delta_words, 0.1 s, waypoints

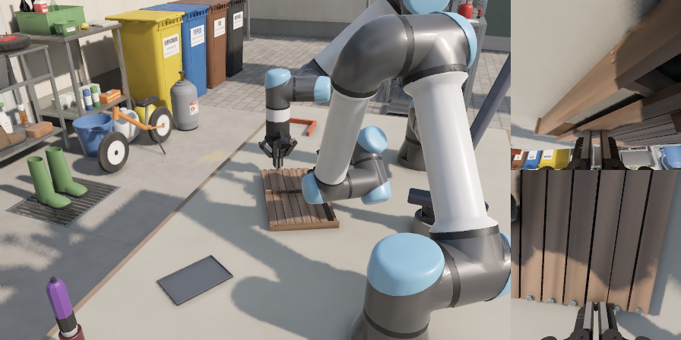R 64 636 1262, 1 100 0, -98 1 -18, 5. L 168 643 1176, -45 68 58, -79 0 -62, 8. Camera 1454, -1 47 88, 100 2 0

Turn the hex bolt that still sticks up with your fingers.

R down 1 tipaway 0 open 2 L down 16 tipnear 1 tipright 1 open 1
